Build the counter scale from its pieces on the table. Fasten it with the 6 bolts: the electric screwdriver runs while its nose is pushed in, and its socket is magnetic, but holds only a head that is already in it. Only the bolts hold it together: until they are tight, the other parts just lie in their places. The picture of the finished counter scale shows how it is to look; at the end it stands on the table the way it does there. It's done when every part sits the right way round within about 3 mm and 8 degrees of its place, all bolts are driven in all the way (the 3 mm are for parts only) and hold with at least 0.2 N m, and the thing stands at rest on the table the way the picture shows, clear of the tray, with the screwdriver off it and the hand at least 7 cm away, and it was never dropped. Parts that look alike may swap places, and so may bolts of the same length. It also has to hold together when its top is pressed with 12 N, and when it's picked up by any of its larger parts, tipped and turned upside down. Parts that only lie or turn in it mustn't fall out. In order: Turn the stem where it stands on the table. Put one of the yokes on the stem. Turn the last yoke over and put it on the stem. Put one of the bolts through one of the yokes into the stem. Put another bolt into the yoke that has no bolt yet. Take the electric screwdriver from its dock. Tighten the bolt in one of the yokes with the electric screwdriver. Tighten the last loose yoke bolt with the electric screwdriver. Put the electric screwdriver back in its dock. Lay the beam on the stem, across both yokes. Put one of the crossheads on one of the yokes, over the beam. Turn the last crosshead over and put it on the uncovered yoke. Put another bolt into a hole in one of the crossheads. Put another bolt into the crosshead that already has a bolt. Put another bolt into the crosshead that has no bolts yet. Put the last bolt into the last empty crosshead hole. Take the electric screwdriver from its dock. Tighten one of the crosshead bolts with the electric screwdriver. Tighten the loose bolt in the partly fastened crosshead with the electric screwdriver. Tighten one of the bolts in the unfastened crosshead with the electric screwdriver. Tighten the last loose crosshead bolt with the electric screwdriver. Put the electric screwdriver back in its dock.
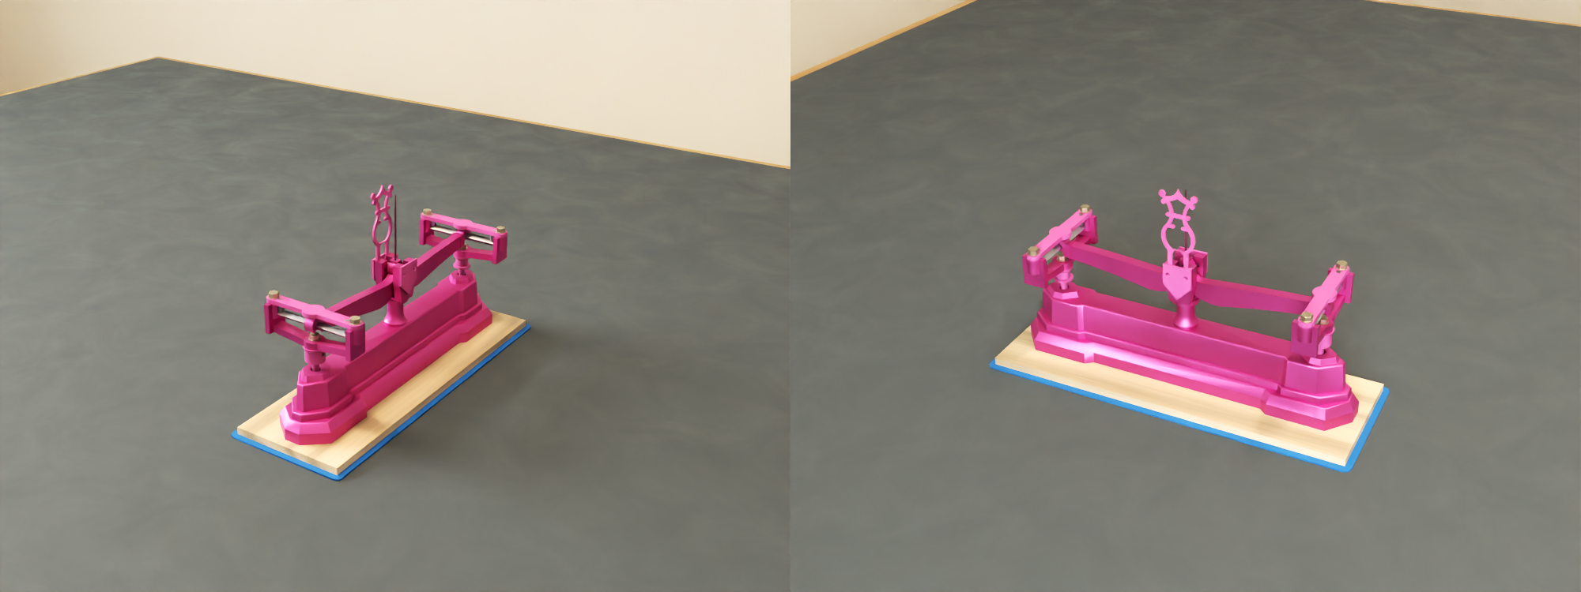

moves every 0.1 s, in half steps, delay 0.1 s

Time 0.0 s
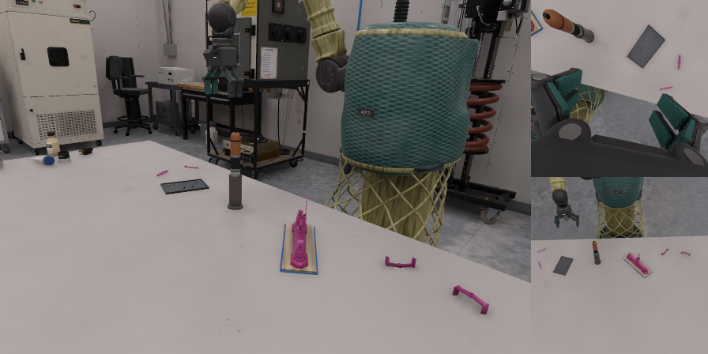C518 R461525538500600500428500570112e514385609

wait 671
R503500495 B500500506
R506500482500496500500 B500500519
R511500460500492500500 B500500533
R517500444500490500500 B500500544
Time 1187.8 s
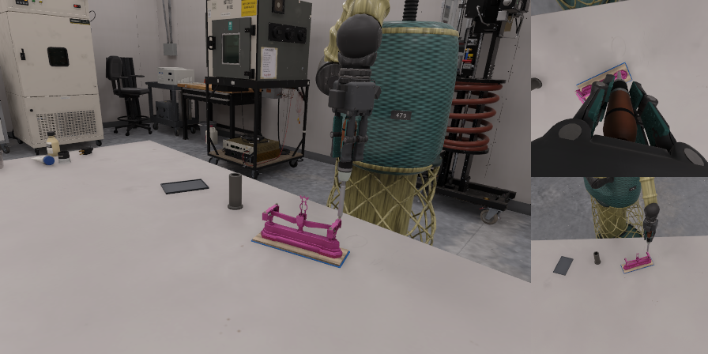C518 R543542437500600499537499407028e576394510

R500502500
hold
R500500498500510500500e497502497
R500500500500524500500e493502498
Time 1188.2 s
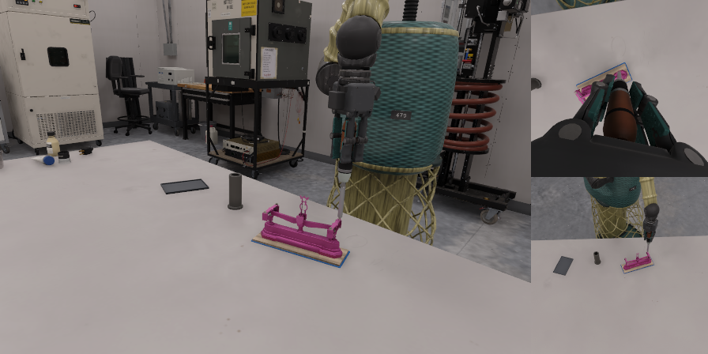C518 R543543437500600499536499407028e575394510

R500500500500540500500e496502499
R500500500500554500500e496500501
R500500500500562500500e500502500
R500500500500566500500e502502500
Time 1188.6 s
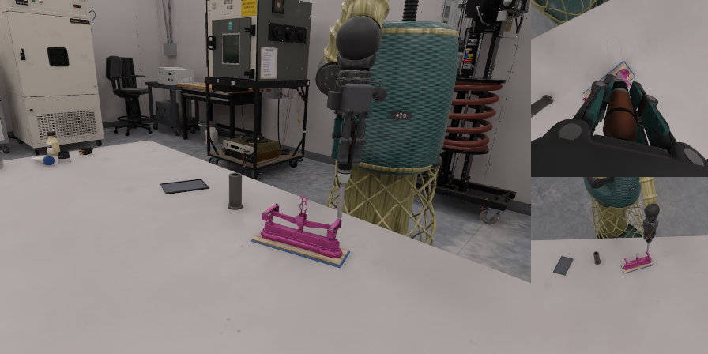C518 R543543437500600499502499400028e575394510

R500500500500568500500e496500499
R500500500500568500500e501502498
R500500500500562500500e501502498
R500500500500556500500e498500499
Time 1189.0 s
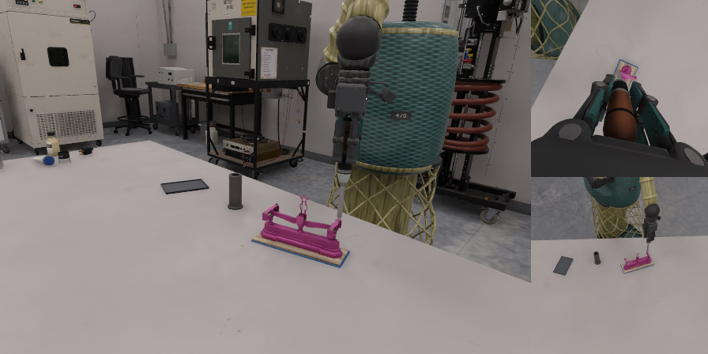C518 R543543437500600500452500412028e575394509

R500500500500544500500e496500499
R500500500500528500500e494500500
R500502500500514500500
hold
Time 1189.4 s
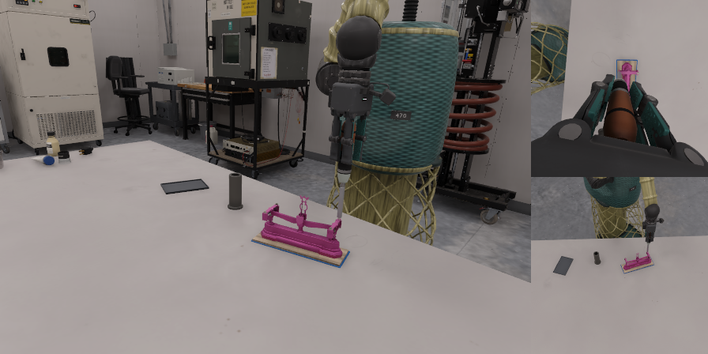C518 R543543437500600500429500429028e574394509

hold
hold
hold
hold
hold
